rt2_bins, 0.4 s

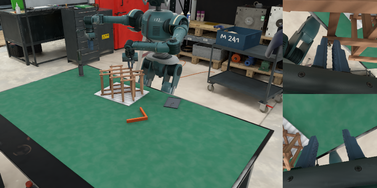R 441 -340 280, 1 0 -100, -35 -94 0, 46. L 363 11 188, -37 -30 -88, 66 -75 -2, 10. Base. Camera 1646 1192 821, -69 -58 -44, -64 76 1

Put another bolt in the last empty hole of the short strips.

0 128 128 128 128 128 128 149 128 128 138 128 128 128 196 128 128 128
